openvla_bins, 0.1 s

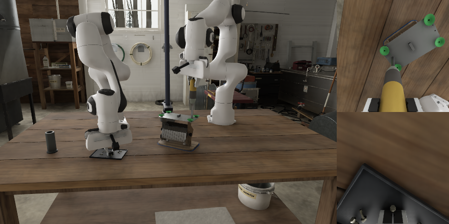R -262 184 1051, 0 96 26, -88 12 -47, 2. L 116 -131 1073, -1 96 27, -46 -25 86, 32. Camera 473, 1 -96 -27

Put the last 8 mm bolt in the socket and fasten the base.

128 124 127 128 128 128 9 128 128 128 128 128 128 2
